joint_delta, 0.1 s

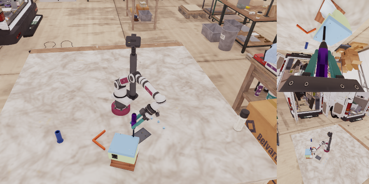R joints -68 43 55 -84 121 67, 320 361 315, 54 -46 -70, 65 76 0, 30. Camera 1042 869 1292, -65 -43 -63, -57 82 3

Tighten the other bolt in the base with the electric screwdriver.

R500500507504492510470
